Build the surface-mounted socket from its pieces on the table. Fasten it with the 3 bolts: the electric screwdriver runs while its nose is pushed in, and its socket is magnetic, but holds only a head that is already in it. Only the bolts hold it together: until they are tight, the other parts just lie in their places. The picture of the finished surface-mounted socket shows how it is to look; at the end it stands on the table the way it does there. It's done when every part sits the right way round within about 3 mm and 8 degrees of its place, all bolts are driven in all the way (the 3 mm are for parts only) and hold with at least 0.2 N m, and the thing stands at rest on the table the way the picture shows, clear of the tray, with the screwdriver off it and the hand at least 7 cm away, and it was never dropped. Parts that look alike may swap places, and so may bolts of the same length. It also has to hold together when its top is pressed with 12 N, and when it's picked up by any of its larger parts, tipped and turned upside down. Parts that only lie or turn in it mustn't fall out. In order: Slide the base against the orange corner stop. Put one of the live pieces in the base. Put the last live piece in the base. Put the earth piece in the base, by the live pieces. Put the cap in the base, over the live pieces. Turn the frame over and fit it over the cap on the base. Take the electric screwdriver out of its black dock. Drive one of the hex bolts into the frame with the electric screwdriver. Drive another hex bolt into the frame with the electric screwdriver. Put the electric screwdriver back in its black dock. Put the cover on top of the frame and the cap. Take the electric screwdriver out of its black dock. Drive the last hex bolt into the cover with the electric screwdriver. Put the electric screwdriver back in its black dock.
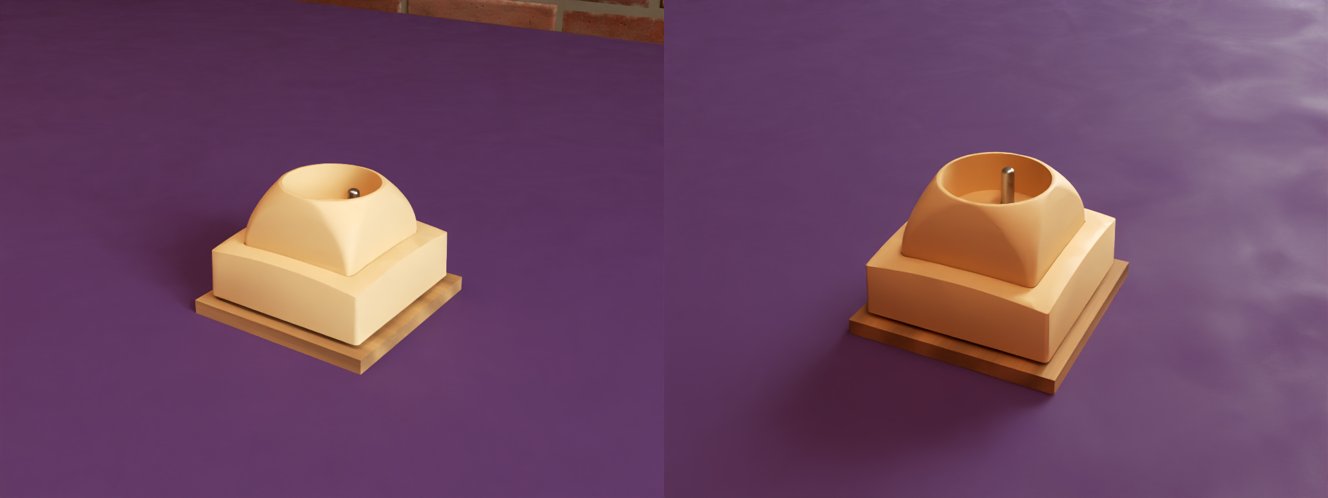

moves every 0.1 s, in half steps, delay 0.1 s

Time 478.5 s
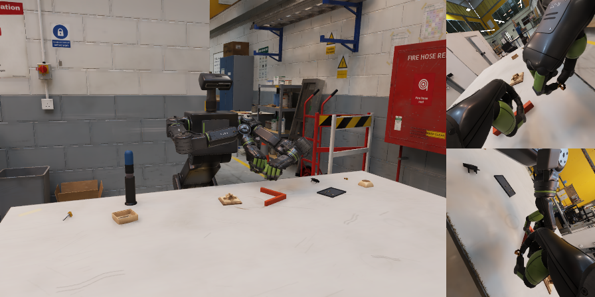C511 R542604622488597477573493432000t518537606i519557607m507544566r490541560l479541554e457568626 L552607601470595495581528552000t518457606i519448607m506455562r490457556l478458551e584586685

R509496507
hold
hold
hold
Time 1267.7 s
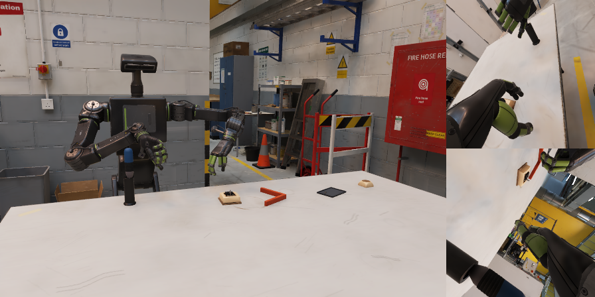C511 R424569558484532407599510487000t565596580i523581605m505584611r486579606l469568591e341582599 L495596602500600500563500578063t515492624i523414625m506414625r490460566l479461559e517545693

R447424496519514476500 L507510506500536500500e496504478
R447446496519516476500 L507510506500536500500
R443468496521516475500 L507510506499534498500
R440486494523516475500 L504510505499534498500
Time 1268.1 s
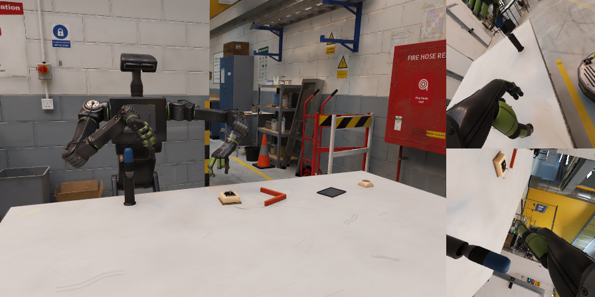C511 R413558557482549415597495476000t565596580i523581605m505584611r486579606l469568591e339579597 L497598603500600500581500559064t515493624i523414625m506414625r490460566l479461560e516546689

R438492493523516475500 L506508504500532500500
R438494493521516475500 L503506503502528499500
R438496493521516475500 L503504503502522499500
R440498494523516475500 L501500502500514500500
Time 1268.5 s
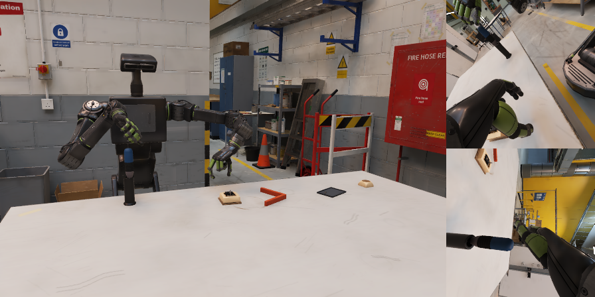C511 R400558556484565426591482464000t565596580i523581605m505584611r486579606l469568591e333582599 L498600604500600501592500540064t515493624i523414625m506414625r490460566l479461560e514548684

R440498494523516475500 L501500502
R438496495521516475500
R437494496521516475500
R438494493523516475500
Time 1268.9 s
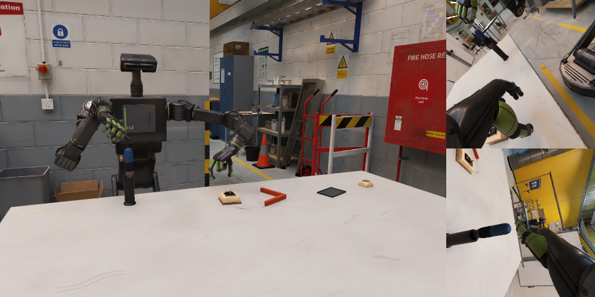C511 R387558555490579440582472450000t565596580i523581605m505584611r486579606l469568591e327585602 L498601604500600501592500538064t515493624i523414625m506414625r490460566l479461560e514548683

R440496493523516475500
R442498494523516475500
R440496494521514475500
R440496493521514477500
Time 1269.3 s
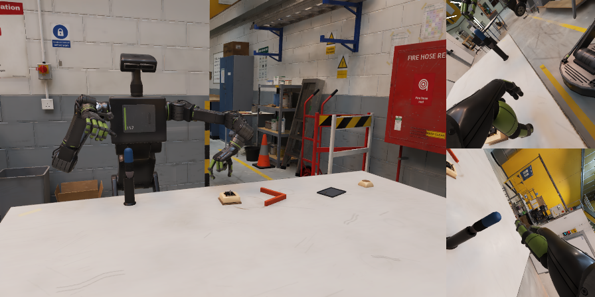C511 R375558554500589455569467436000t565596580i523581605m505584611r486579606l469568591e323587604 L498601604500600501592500538064t515493624i523414625m506414625r490460566l479461560e514548683

R440498493521514477500e475502503
R447498494518514479500e467498504 Le502496499
R463498497513510484500e467496504
R478496498507506491500
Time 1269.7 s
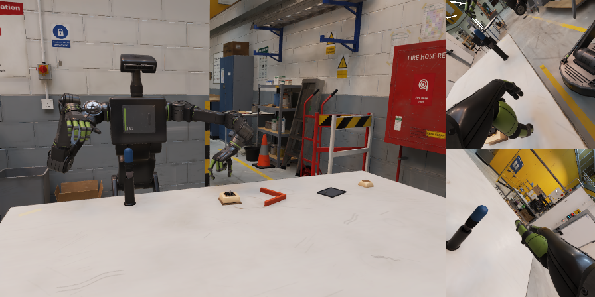C511 R365558553511594467558467426000t565596580i523581605m505584611r486579606l469568591e317587605 L498600604500600501592500538064t515493624i523414625m506414625r490460566l479461560e514547683

R489498500
hold
hold
hold
R498498501500500500500
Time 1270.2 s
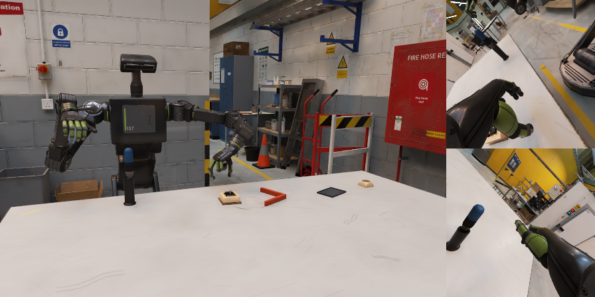C511 R364558553512594468557467424000t565596580i523581605m505584611r486579606l469568591e316587605 L498601604500600501592500538064t515493624i523414625m506414625r490460566l479461560e514547683

B501503500
B502508500
L501498502 B504515500
B505521500
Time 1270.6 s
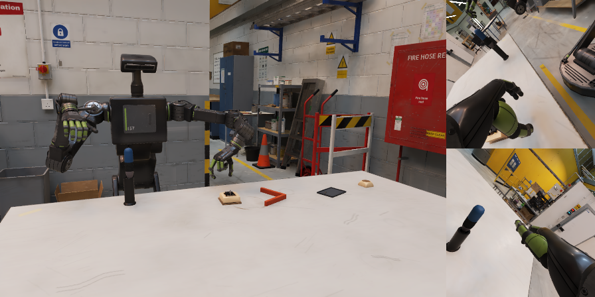C511 R366558553512594468556467424000t565596580i523581605m505584611r486579606l469568591e320587606 L501600604500600501592500538064t515493624i523414625m506414625r490460566l479461560e518547683

B507527500
B508532499
B509537499
B511542499
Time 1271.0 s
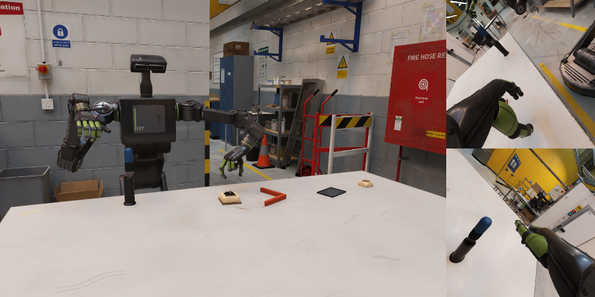C511 R380558554512594468556467424000t565596580i523581605m505584611r486579606l469568591e333587607 L515600605500600501592500538064t515493624i523414625m506414625r490460566l479461560e531547685

B512547500
B513551500
B514555499
B515559499
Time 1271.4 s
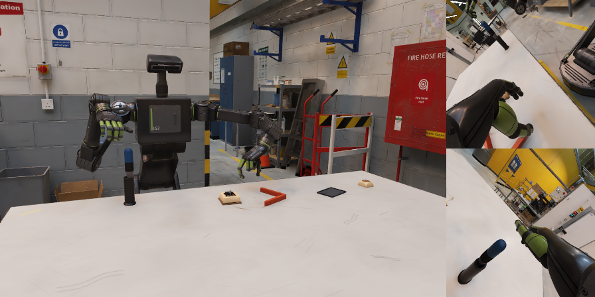C511 R403558557512594468556467424000t565596580i523581605m505584611r486579606l469568591e356587610 L537600607500600501593500538064t515493624i523414625m506414625r490460566l479461560e554547687

B515562499
B516564499
B517566499
B517568499
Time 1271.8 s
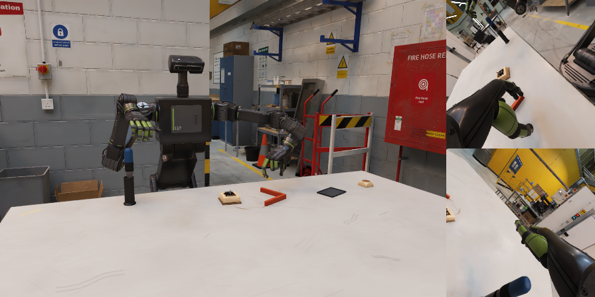C511 R431558560511594468556467424000t565596580i523581605m505584611r486579606l469568591e384587613 L565600610500600501593500538064t515493624i523414625m506414625r490460566l479461560e582547689

B517569499
B518569499
B518569499
B517568499
